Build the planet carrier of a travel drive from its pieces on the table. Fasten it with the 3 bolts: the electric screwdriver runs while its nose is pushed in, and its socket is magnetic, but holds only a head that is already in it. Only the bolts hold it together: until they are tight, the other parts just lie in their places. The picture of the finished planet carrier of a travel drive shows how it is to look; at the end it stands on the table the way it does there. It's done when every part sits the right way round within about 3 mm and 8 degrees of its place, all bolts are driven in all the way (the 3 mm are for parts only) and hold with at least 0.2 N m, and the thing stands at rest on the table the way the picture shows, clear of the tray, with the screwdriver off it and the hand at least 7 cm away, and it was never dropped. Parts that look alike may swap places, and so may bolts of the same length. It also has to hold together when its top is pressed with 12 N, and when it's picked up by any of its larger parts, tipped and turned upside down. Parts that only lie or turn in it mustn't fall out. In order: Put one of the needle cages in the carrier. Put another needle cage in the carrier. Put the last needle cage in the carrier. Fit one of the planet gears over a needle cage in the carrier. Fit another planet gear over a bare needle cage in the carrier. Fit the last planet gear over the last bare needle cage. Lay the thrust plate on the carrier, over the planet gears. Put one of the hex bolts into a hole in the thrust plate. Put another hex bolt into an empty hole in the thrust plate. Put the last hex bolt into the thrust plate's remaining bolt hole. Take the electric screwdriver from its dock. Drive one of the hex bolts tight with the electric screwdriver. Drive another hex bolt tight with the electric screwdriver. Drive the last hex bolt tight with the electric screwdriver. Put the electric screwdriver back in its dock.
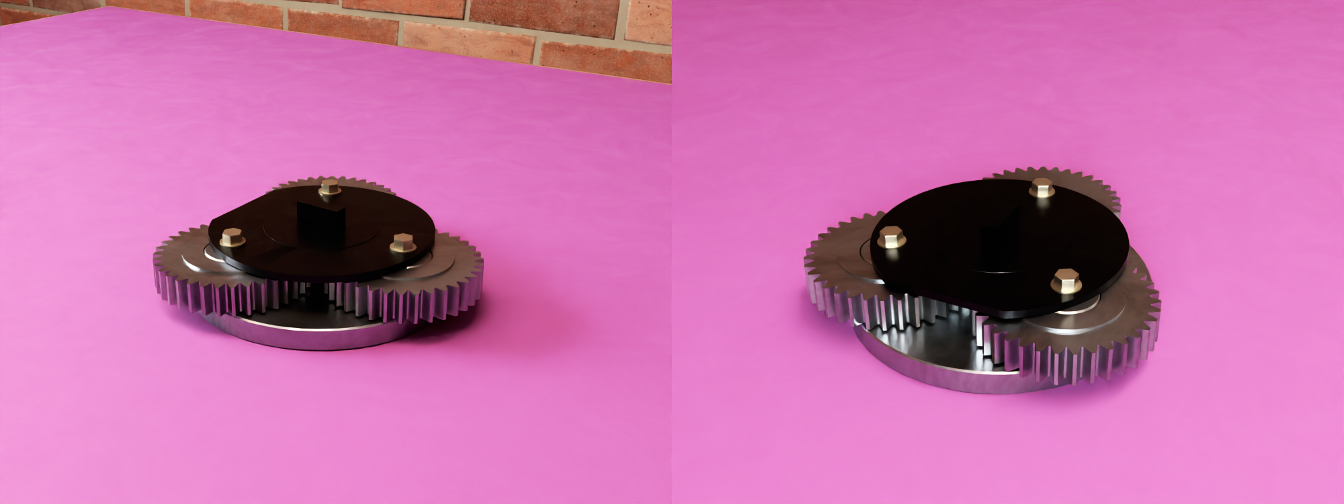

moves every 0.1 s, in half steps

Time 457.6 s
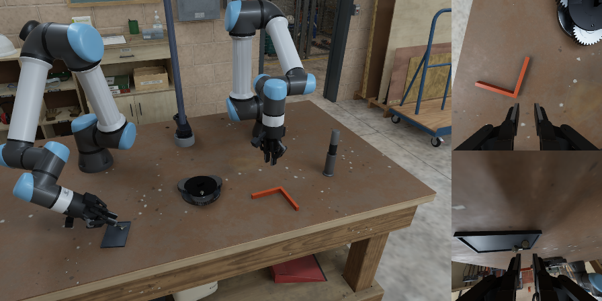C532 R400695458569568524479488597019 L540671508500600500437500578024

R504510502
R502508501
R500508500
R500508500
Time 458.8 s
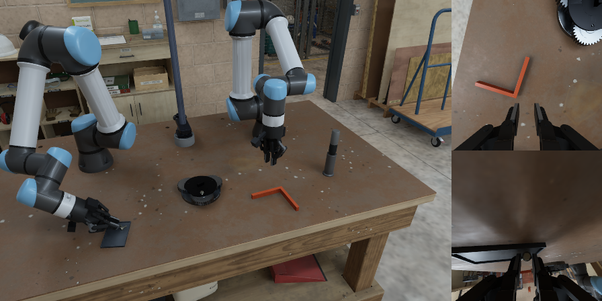C532 R401700458569568524479488597018 L540671508500600500437500578024

hold
hold
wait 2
R499500502502500501481
hold
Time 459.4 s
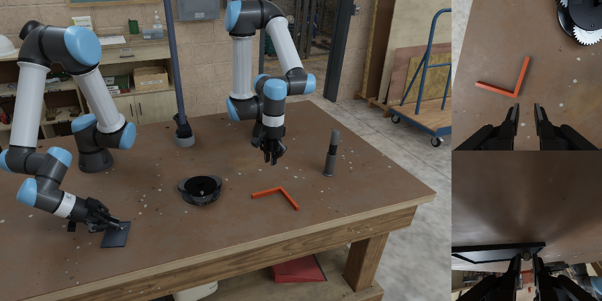C532 R401700458569568524479488597014 L540671508500600500437500577024

hold
hold
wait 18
R500496500
R498488499
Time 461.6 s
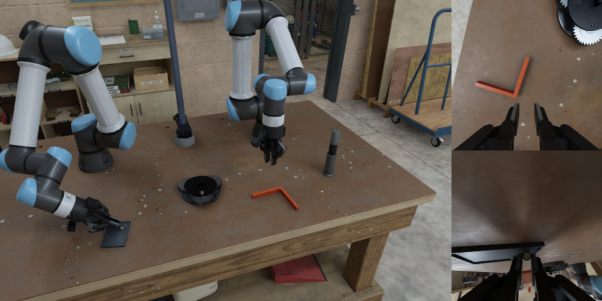C532 R401700458569568524479487597013 L540671508500600500437500578024

R502476501499500502500
R506462505500500504500
R523454517499500513500
R543450531496502522500
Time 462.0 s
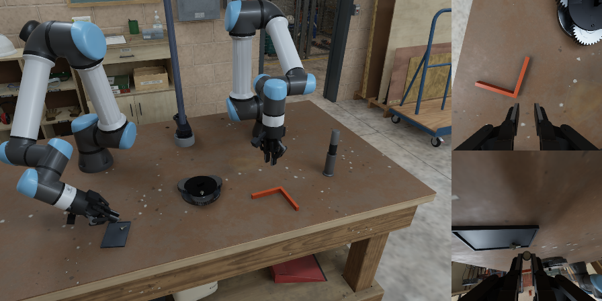C532 R403693460566572524480487597013 L540671508500600500437500577024

R561452548496502529500
R571460557496502533500
R574468563496502533500
R573474567496502533500
